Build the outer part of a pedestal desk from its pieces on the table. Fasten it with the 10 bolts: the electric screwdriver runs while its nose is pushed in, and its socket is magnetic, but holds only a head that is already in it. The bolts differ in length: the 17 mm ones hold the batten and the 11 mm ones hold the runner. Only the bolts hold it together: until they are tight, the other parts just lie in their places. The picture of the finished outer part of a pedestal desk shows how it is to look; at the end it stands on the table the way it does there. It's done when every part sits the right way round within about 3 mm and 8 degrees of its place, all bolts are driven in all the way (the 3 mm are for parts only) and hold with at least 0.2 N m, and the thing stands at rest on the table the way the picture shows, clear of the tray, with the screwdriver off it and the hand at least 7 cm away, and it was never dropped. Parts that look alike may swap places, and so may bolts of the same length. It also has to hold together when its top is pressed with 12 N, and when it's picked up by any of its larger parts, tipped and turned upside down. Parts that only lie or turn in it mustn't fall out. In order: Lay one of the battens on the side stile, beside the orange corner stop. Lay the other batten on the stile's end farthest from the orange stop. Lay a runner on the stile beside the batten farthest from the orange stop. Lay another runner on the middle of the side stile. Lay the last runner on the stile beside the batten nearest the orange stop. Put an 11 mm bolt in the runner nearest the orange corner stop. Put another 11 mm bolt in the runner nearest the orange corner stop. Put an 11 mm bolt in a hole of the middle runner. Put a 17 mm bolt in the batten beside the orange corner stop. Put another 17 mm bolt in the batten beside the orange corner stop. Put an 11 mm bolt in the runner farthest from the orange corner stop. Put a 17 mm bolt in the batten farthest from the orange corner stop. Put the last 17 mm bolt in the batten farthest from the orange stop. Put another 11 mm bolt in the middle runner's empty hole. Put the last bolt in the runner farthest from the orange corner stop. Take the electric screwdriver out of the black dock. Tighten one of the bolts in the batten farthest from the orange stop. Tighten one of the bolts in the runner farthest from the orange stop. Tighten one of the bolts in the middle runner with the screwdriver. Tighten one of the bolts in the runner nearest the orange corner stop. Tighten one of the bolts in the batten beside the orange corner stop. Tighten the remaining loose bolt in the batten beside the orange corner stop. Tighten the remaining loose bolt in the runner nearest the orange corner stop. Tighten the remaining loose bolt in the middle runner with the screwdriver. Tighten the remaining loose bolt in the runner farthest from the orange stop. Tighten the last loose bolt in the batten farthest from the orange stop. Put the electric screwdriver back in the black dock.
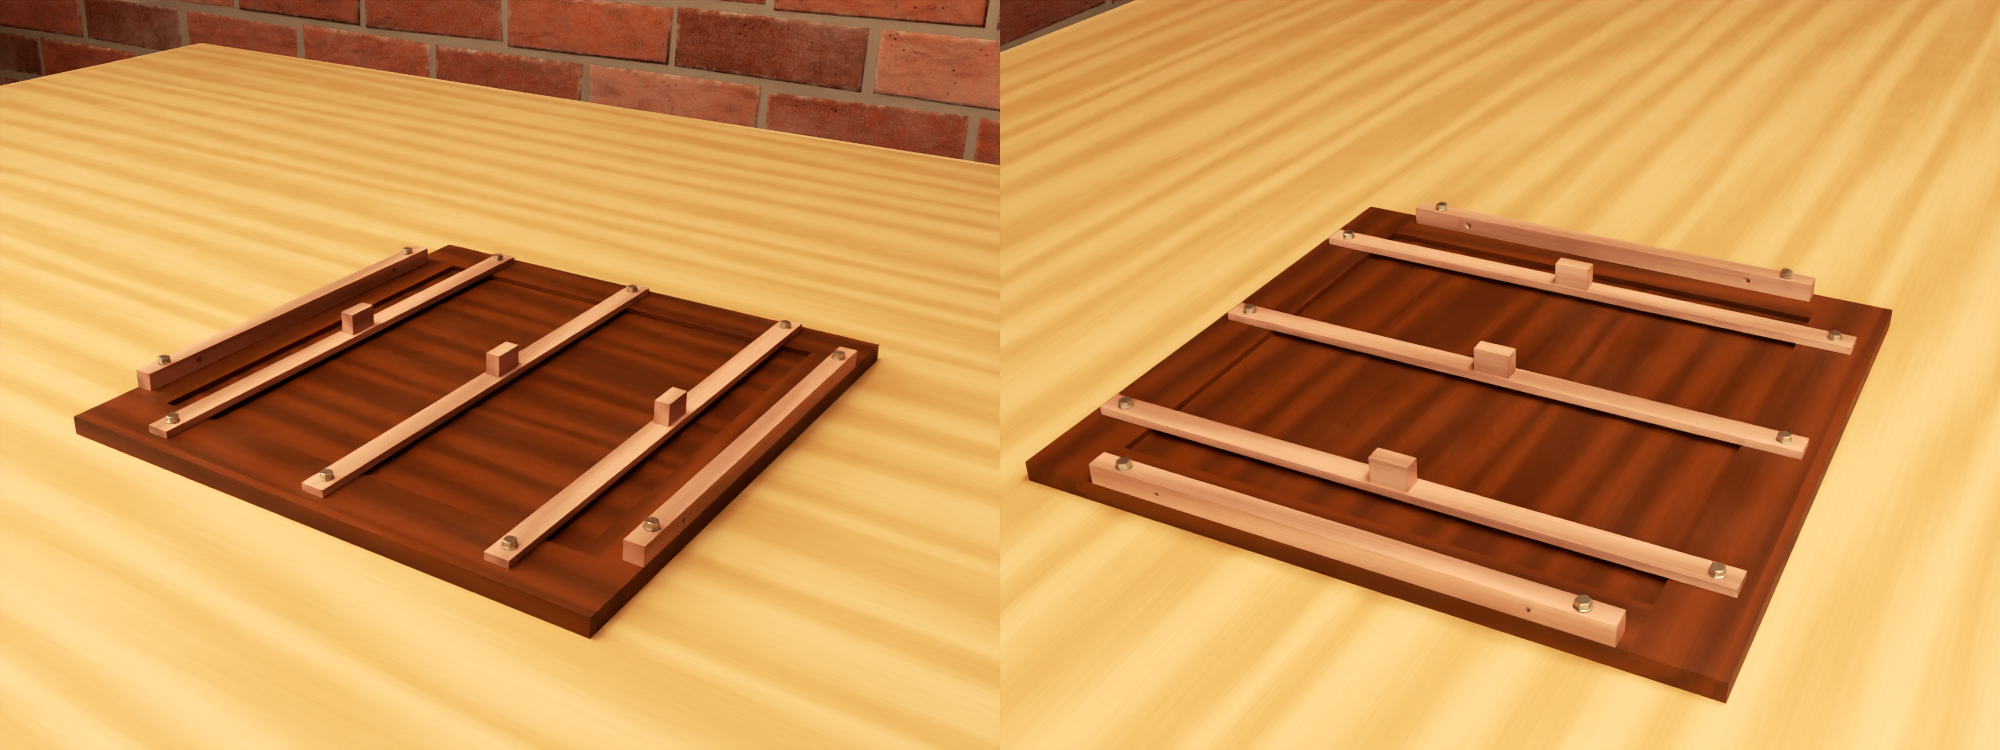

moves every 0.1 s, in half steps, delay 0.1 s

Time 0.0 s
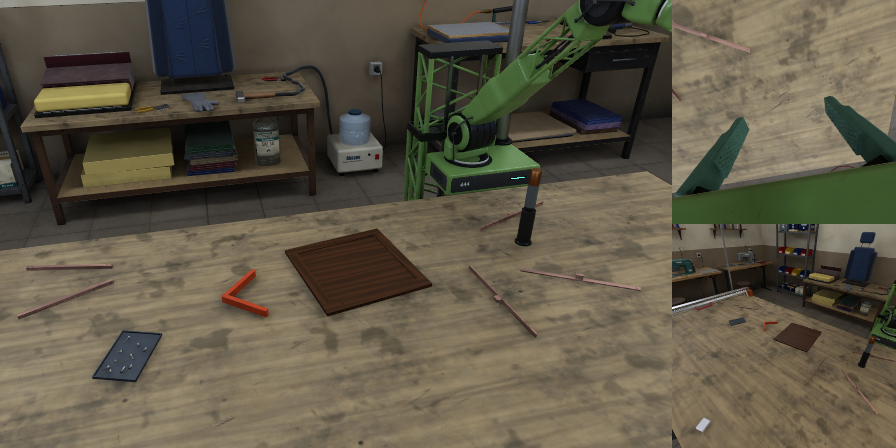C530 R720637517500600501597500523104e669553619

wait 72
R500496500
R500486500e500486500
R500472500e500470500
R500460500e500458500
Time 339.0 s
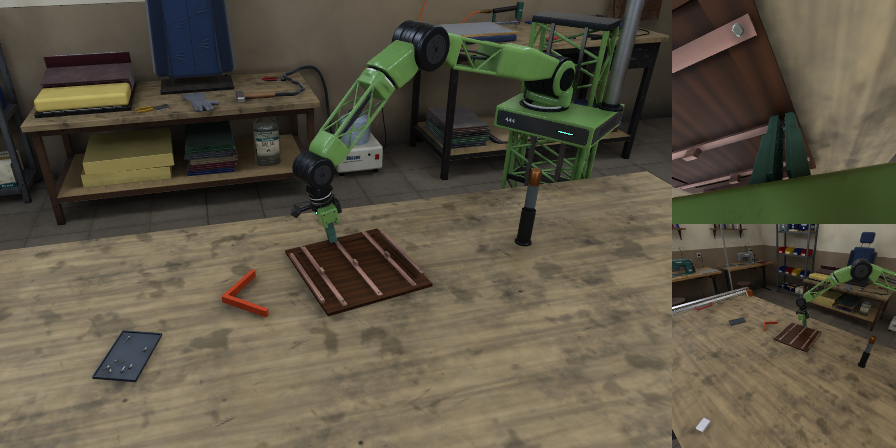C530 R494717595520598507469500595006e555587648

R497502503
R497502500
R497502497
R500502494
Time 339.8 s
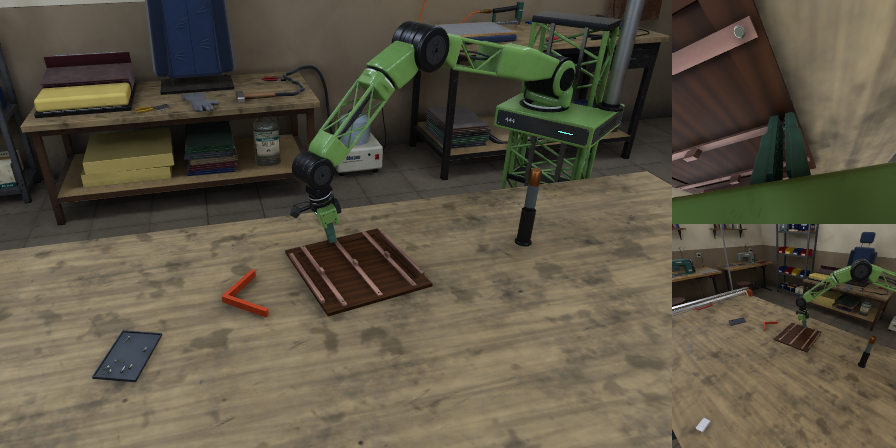C530 R494717595520598507469500595006e555588648

R501504502
R500504500
hold
hold
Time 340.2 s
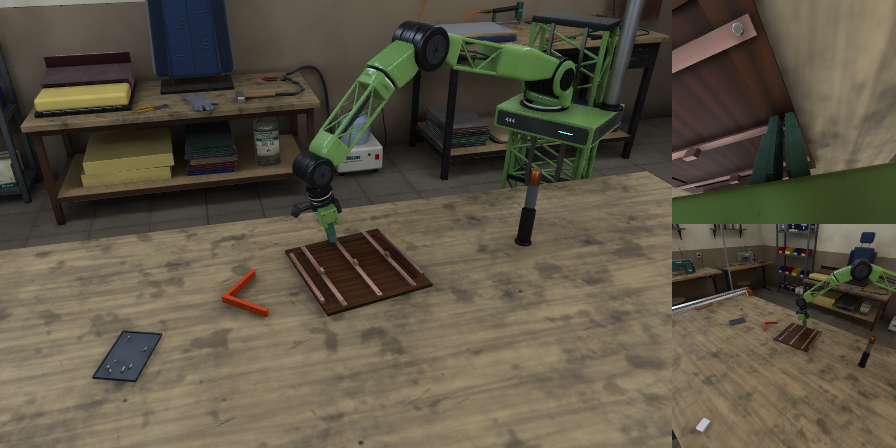C530 R494717595520598507469500595006e555587648

hold
R500504500
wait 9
R497504503
R497502503
hold
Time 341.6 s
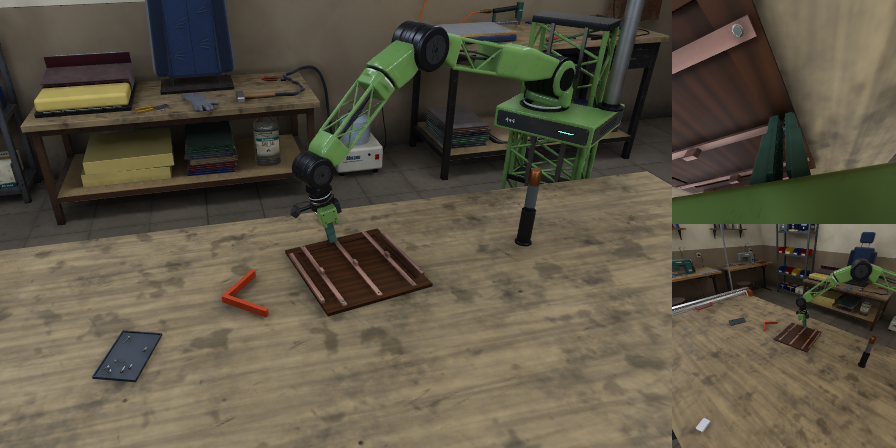C530 R494717596521598507469500595006e555587648

hold
R502502499
R503502497
hold
hold
hold
hold
R502502499
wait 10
R502502499500508500500
R502504499500518500500
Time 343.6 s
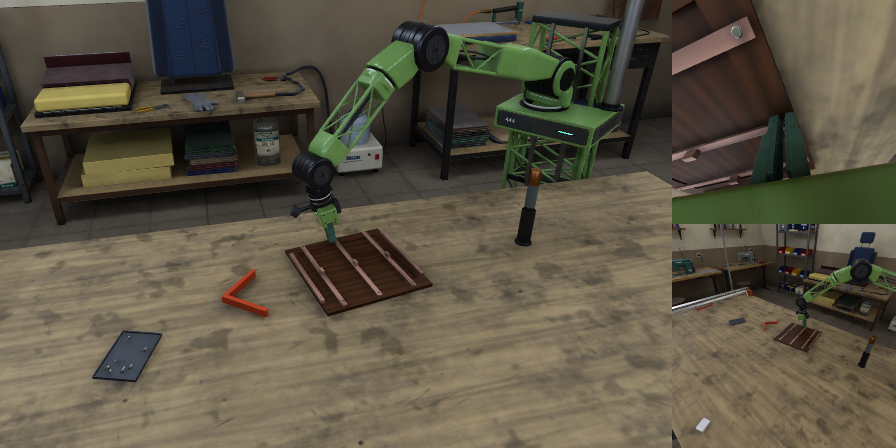C530 R494717596520598507469499595006e555587648

R501504502499532498500
R501504502499550498500
R501504502500564500500
R503504503500572500500
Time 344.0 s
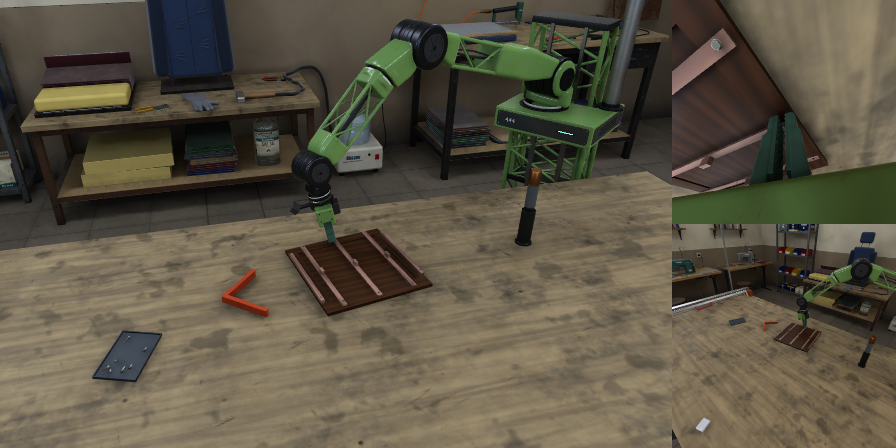C530 R494717596522598502491500600006e554586650

R503504503500574500500
R503504503502576499500
R503502503502576499500
R504502505502576499500
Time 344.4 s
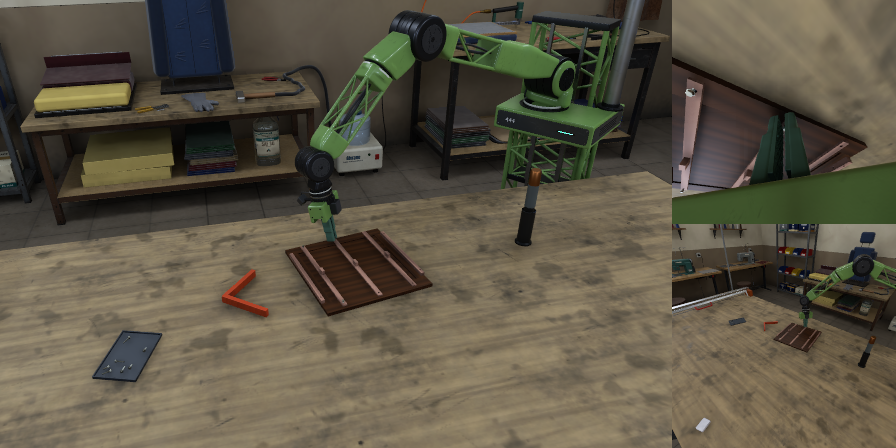C530 R494718596519598491544500590006e553581654

R505502503500576500500
R504504502500576500500
R504502502502576499500
R504502502500576497500
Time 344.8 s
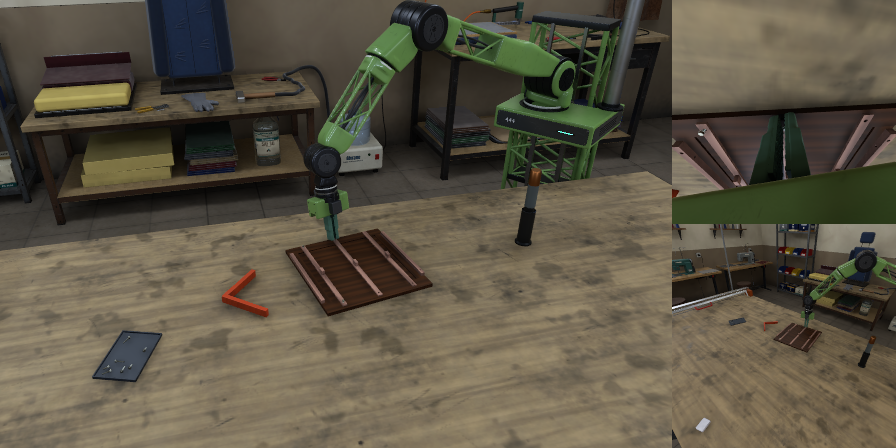C530 R494718596511598482585501553006e555575656

R506502500499576498500
R504502499502576499500
R504502499502572499500
R504502499500566500500
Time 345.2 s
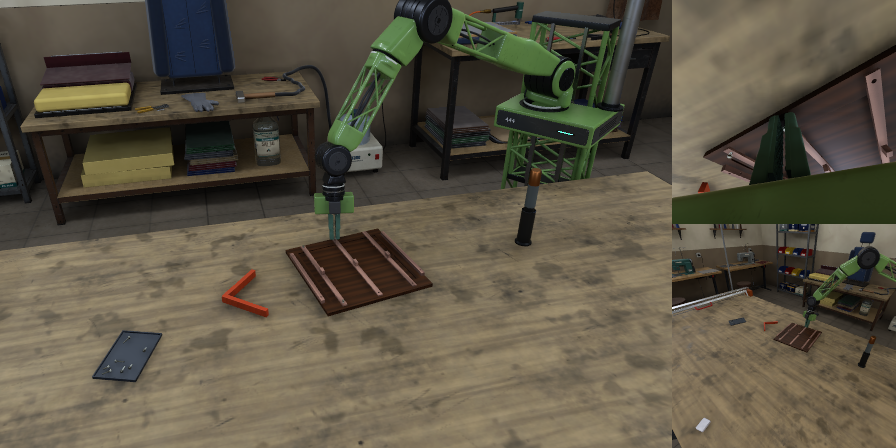C530 R494718597500598479600500500006e557569656

R504502499499562498500
R503502497499560498500
R503502497500556500500
R503502497502554499500
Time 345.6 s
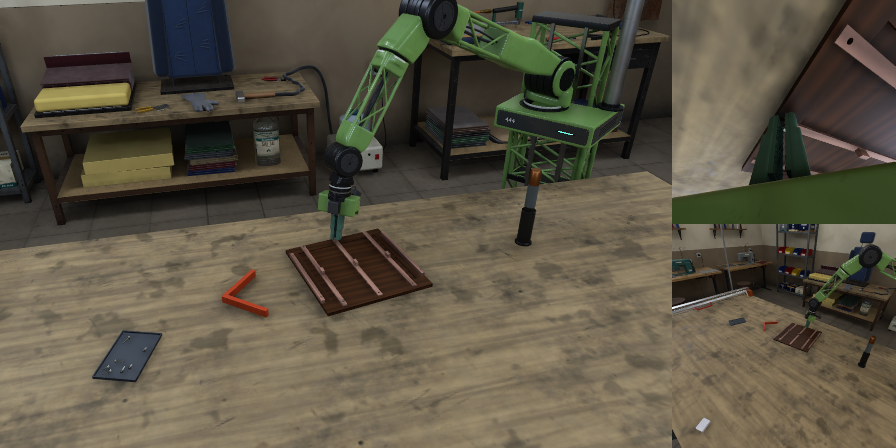C530 R495718597490598481589500454006e560567654

R503504497500552497500
R502504496499552498500
R502504496500552500500
R502504496500552500500
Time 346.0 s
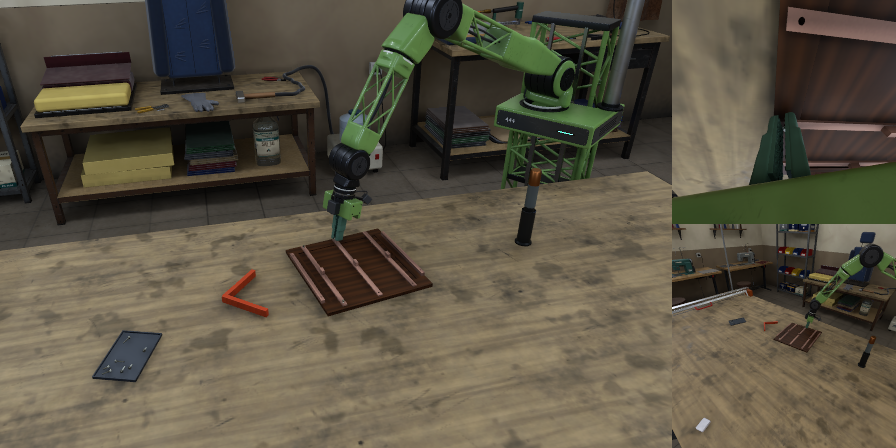C530 R495718597484598486565500424006e563566651

R500504497500554497500
R502504496500558494500
R502502496501564492500
R500502494499570490500
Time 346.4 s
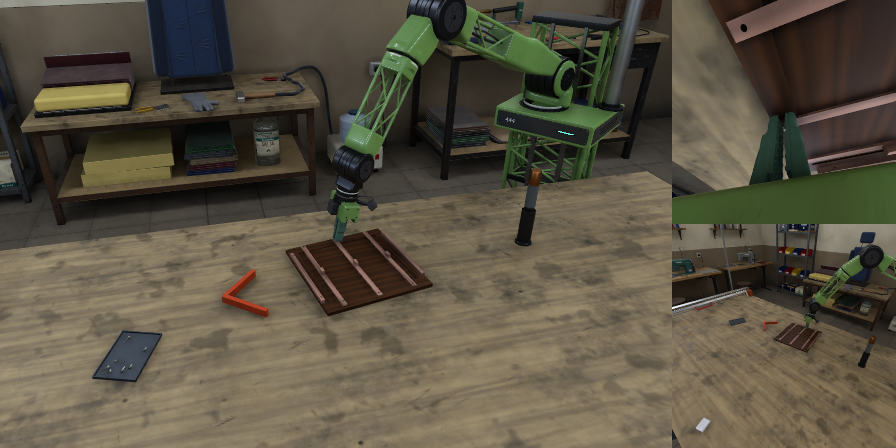C530 R495718597482598494530500404006e565567648

R500502494499574490500
R500502494499574493500
R498502494500574497500
R498504494499576498500
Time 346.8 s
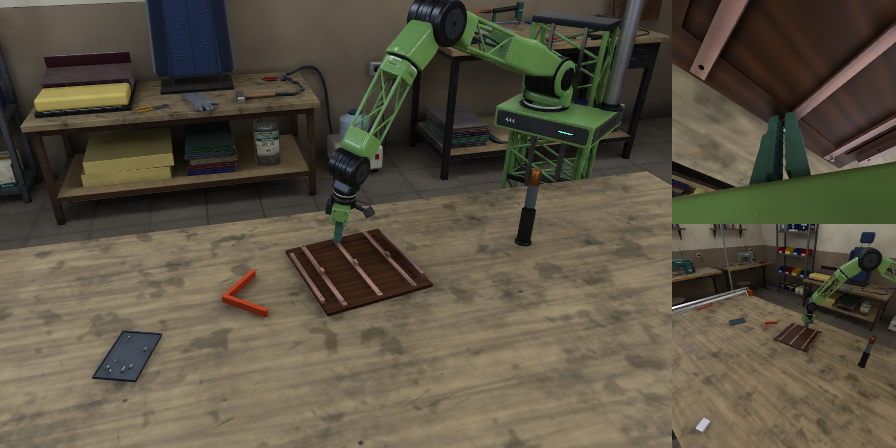C530 R496718596487599503477500403006e565571645

R497504497498576501500
R497504497498576501500
R497504497500576500500
R496504498499576498500
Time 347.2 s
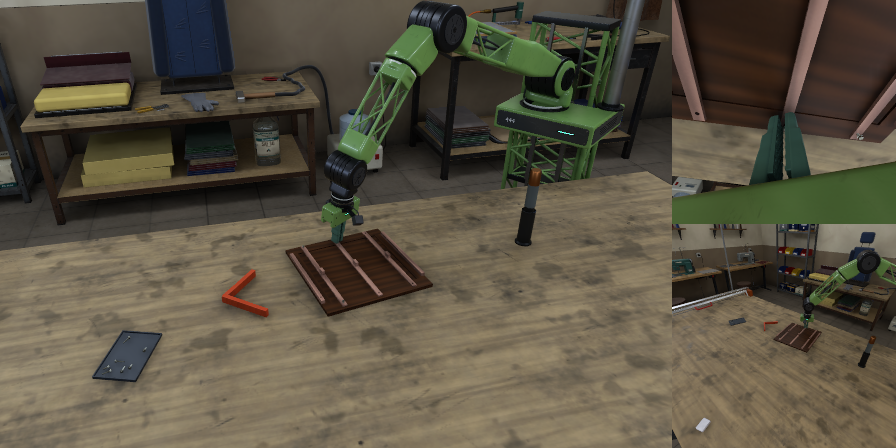C530 R495718596490599509429500429006e565574643

R496502498500576500500
R494500500498576501500
R494498500498576501500
R494498500500576500500
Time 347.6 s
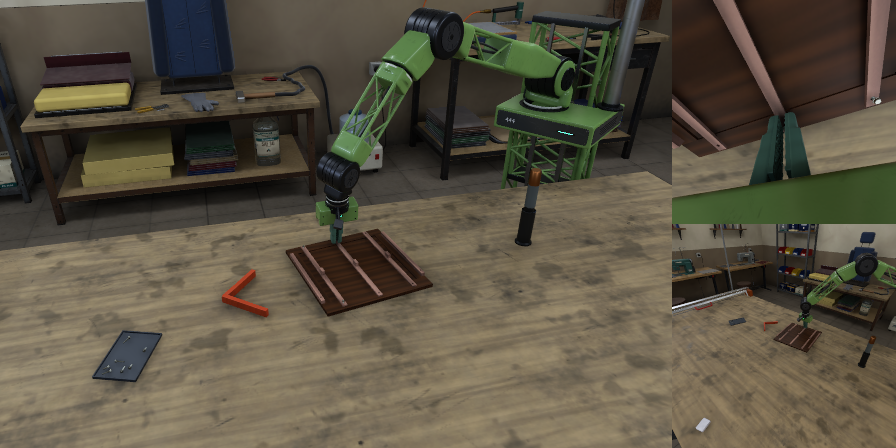C530 R495718595497599513403500478006e563578643

R496496501500570500500
R497496500500560500500
R497496500500544500500
R499500498500528500500
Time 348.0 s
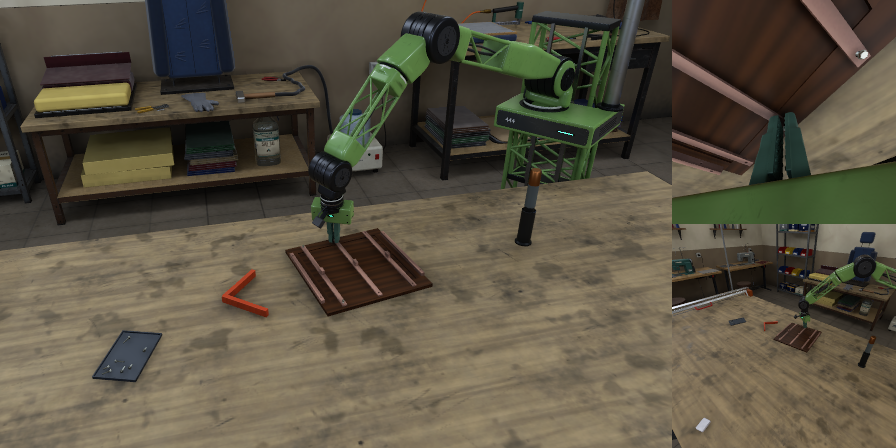C530 R494717595504599512404500528006e561581644

R500498500500514500500
hold
hold
hold
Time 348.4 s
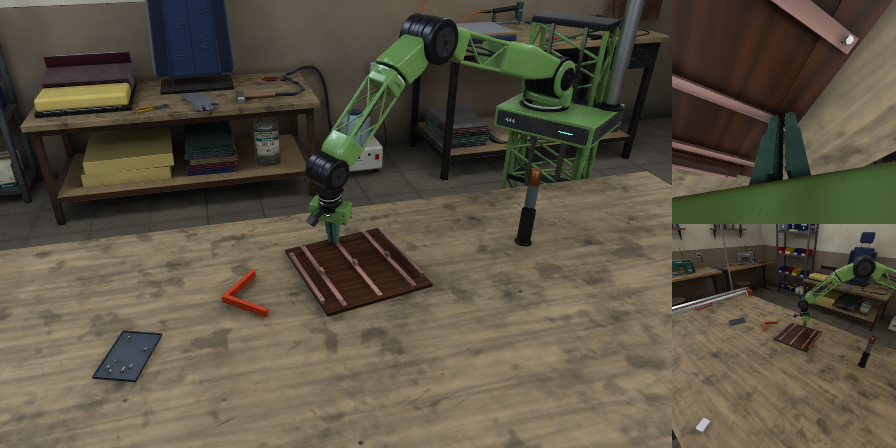C530 R494717595506599512409500541006e560582644

hold
hold
hold
hold
